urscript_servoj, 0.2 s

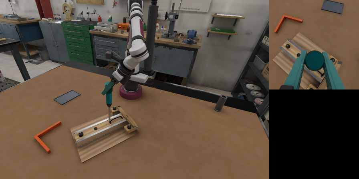R joints -27 19 103 -61 91 -76, 348 29 245, 4 -59 -81, -100 -1 -4, 34. Camera 786 337 599, -78 -30 -55, -39 92 4
servoj([-0.4713, 0.3256, 1.8059, -1.0618, 1.5843, -1.3241])
rq_move(146)

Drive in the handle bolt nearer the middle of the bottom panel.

servoj([-0.5496, 0.2938, 1.8973, -1.1035, 1.5628, -1.1639])
rq_move(175)
